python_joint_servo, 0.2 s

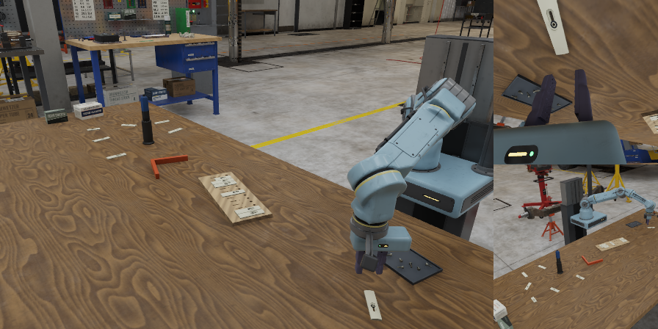R joints -34 68 -38 51 11 86 110, 701 239 60, -3 -3 -100, 75 -66 -1, 28. Torso joints 455. Base. Camera 1272 572 551, -58 -71 -40, -77 63 0
arm.servo_j([-0.602, 1.190, -0.669, 0.887, 0.186, 1.509, 1.926])
arm.gripper.move(0.028)
torso.move(0.455)
base.move(0.000, 0.000, 0.000)

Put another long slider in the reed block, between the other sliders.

arm.servo_j([-0.613, 1.215, -0.673, 0.882, 0.212, 1.489, 1.982])
